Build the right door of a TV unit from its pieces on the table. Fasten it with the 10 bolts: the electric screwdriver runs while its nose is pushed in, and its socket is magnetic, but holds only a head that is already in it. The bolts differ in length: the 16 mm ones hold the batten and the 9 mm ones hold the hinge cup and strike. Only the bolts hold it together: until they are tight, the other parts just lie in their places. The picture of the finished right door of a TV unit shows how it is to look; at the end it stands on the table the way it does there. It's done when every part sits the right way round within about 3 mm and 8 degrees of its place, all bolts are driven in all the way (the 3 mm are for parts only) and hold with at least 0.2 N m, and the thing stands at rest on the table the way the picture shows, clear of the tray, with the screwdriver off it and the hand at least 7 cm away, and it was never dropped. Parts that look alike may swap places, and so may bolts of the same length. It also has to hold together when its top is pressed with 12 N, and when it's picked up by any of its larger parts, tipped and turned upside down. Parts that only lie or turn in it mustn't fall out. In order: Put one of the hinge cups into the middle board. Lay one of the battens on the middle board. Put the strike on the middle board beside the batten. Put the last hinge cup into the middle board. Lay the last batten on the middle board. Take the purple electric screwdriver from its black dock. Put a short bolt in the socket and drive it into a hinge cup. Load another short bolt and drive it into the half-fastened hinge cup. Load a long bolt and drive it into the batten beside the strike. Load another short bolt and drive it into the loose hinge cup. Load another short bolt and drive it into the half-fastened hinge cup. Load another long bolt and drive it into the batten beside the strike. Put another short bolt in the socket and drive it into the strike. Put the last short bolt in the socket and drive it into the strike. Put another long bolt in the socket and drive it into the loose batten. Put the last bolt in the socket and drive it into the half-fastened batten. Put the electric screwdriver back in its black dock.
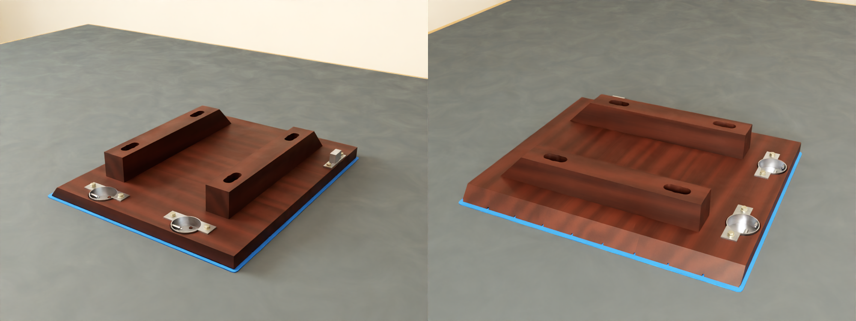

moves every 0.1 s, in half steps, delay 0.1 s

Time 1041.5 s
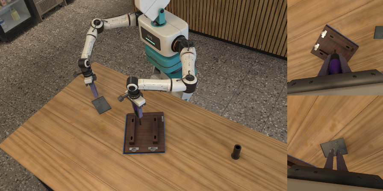C547 R379851579509598482503518598012e394759658 L462820500501600501436500577031e535764508

R507518496529550507500 L532514409
R509530498524544510500 L533516407e515498499
R506542501518534509500 L534518411
R502546500509520504500 L527530432
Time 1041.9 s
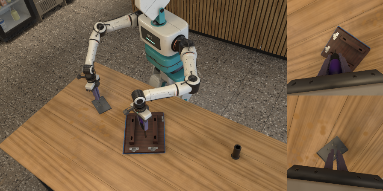C547 R381856578501600498532502595012e398758647 L469824483500600501436499577031e538764508

R500544500 L516544459
R498524500 L507546481
L503538497
L501522502
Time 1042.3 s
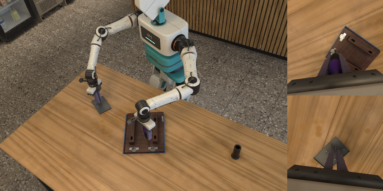C547 R381864578500600501537500593012e401763643 L473833475501600501436500577031e538767508

hold
R500500500
hold
R500500500502500500500
hold
